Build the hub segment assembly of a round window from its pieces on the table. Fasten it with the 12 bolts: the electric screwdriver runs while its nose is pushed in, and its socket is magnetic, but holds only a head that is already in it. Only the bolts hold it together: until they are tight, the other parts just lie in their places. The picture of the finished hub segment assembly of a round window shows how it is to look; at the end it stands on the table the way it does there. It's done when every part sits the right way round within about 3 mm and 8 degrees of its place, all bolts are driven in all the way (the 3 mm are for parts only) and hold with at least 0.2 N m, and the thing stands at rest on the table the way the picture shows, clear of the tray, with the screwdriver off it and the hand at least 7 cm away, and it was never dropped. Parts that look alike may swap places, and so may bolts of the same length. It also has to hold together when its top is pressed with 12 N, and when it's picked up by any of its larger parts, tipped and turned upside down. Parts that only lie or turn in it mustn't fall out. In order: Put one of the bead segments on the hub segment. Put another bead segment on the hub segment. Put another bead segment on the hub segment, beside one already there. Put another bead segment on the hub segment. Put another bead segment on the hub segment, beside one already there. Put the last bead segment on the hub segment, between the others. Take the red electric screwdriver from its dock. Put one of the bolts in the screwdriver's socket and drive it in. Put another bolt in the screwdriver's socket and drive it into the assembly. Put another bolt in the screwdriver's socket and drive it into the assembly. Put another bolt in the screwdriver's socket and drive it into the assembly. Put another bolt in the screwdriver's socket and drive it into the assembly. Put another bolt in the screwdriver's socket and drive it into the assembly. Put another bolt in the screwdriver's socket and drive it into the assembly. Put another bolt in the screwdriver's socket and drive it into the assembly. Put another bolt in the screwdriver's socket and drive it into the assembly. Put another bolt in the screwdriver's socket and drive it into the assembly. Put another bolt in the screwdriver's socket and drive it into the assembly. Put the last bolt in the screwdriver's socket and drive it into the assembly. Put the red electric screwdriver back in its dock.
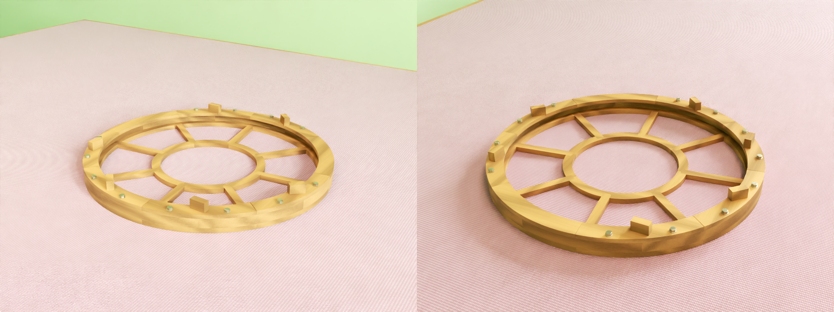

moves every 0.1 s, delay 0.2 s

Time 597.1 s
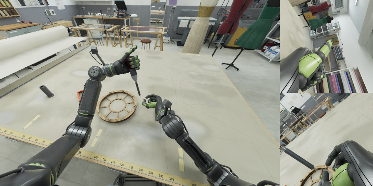C545 R503599337420528553557508582004t518533607i518561608m507543574r490540566l479539559e577624250 L498546352586464463455483412000t565405579i522466567m505468568r489468568l471455576e427606291 E500545

hold
hold
hold
hold
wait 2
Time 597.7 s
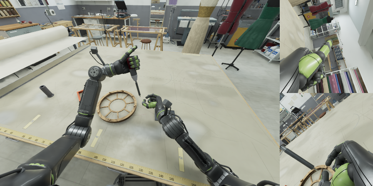C545 R503599337420528553557508582004t518533607i518561608m507543574r490540566l479539559e577624250 L498546352586464463455483412000t565405579i522466567m505468568r489468568l471455576e427606291 E500545

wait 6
Rt500502500i500498500
R506502500499500496500t500502499i500498499r500501500 L494501495501500501500
R515506501496500491500t500504498i500495498m500500498r500501498l500500498e518490511 L486505490503500502500
R525511503492500485500t500506497i501494497m500500497r500500497l501500497 L476510485505499504500
